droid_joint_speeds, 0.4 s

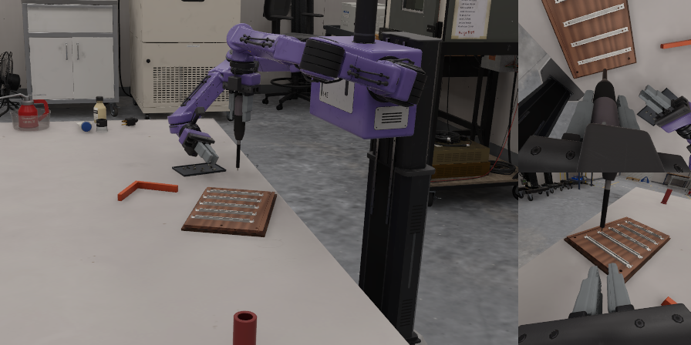R joints 80 60 67 91 9 -72 65, 454 -157 82, -17 93 -32, 91 27 32, 13. L joints 107 17 87 101 71 108 -96, 415 -28 237, 2 0 -100, 57 -82 1, 32. Torso joints 707. Base. Camera 1130 1771 667, -38 -88 -29, -92 39 4

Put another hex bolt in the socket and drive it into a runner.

[0.60, 0.30, -0.24, 0.53, -1.48, 0.11, -0.20, 0.89, -0.11, 0.37, -0.06, 0.51, -0.07, -0.12, 0.18, 0.77, -0.009, 0.000, 0.000, 0.000]
